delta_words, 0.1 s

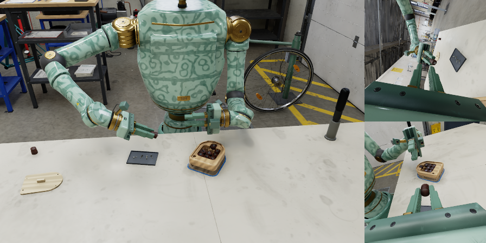R -116 622 913, 89 44 11, 12 0 -99, 20. L 23 589 951, -99 0 -11, 0 100 0, 18. Camera 756, 0 53 85, 100 0 0

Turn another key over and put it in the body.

R right 40 up 16 away 17 tipaway 2 cw 1 tipright 15 close 6 L right 0 tipaway 0
